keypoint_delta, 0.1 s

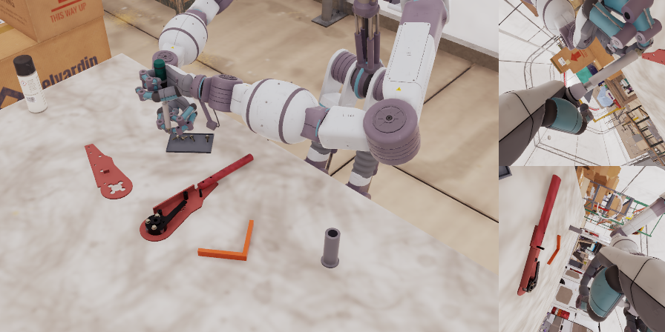R -259 1017 1305, -37 21 -91, 92 -5 -39, 0, tips 25 49 133, 27 68 135, 9 55 79. L -329 848 1280, -96 -3 -28, 28 4 -96, 0, tips 48 -77 128, 31 -52 80, 7 -50 80. Base. Camera 1970, -2 66 75, 100 3 0

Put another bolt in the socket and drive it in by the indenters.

R500499500t503517490i504483488m500500500 L500500501501500499501500499t499498498i500492494m500499499 B500500500
